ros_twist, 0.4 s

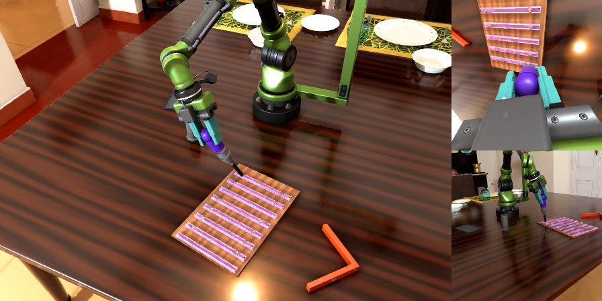R 404 -52 170, 8 40 -92, 0 -92 -40, 35. Camera 1064 321 819, -66 -33 -68, -41 91 -4

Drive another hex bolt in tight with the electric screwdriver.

twist: {linear: {x: 0.003, y: -0.004, z: 0.018}, angular: {x: -0.05, y: -0.02, z: 0.00}}
gripper: {position: 0.000}
